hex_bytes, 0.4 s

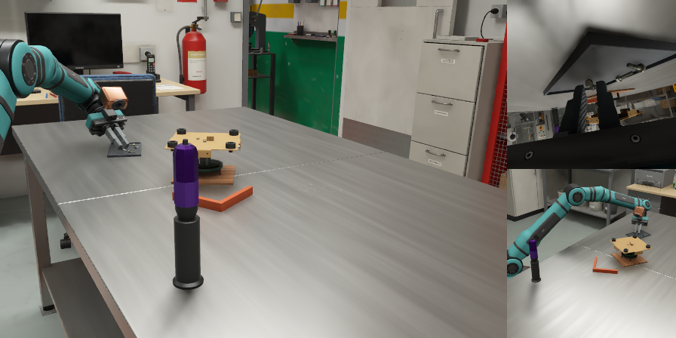R -390 376 1465, 60 58 -55, 68 0 74, 14. Base. Camera 398, 1 29 96, 100 -2 0

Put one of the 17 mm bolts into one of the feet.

80E7FE811800800800DFE800800800
